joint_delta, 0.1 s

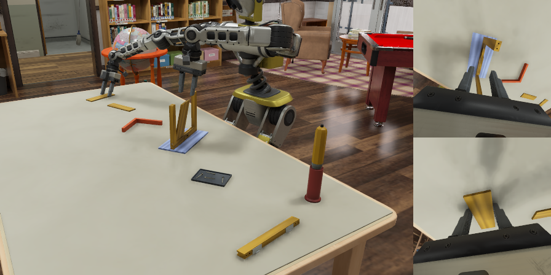R joints 69 71 -114 25 -25 58 104, 390 -708 15, 41 7 -91, -18 98 0, 47. L joints 106 32 -98 91 -76 81 -97, 487 98 221, 7 -13 -99, 41 -90 15, 36. Torso joints 361. Base. Camera 1366 1156 613, -63 -68 -39, -73 68 0

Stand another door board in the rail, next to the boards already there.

R563533485548446502530490 L500501500501500500500500 B500500500
